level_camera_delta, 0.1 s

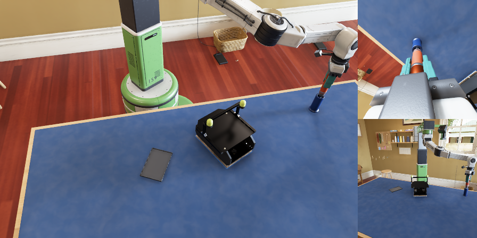R 676 880 989, 0 100 0, -30 0 -95, 30. Base. Camera 1819, 0 75 66, 100 0 0

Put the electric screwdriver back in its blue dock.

R499504500500500500470
